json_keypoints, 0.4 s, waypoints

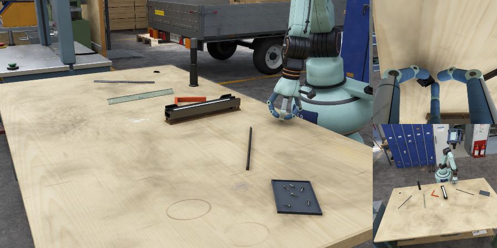R 290 160 20, 12 -6 -99, 97 -23 13, 20, tips 0 -20 133, 12 7 131, -16 10 133. Base. Camera 1192 1191 489, -43 -84 -34, -89 46 -1
{"arm": {"points": [275.8, 167.0, 139.1, 271.1, 164.4, 17.6, 309.6, 155.4, 22.8], "thumb": [0.0, -20.4, 132.8], "index": [12.3, 6.9, 130.6], "middle": [-16.3, 10.2, 133.1]}, "base": [0.0, 0.0, 0.000]}

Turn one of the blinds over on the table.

{"arm": {"points": [262.0, 174.8, 143.3, 277.7, 156.1, 25.2, 301.2, 163.3, 29.8], "thumb": [0.0, -18.2, 131.5], "index": [12.2, 6.8, 130.7], "middle": [-13.7, 6.2, 130.7]}}
